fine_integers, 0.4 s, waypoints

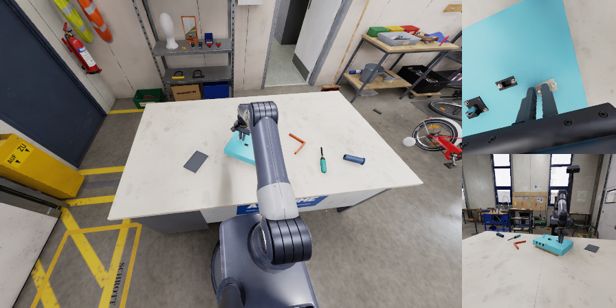R 687 3 81, -1 1 -100, 58 81 0, 12. Base. Head -6 54. Camera 15 146 842, 58 -6 -81, -10 -99 0
68682,270,8061,-9619,-29835,-61,1196,0,0,0,-1031,9414

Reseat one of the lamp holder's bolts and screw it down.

68651,238,8194,-19608,-24455,-22,1196,2,32,0,-1036,9412
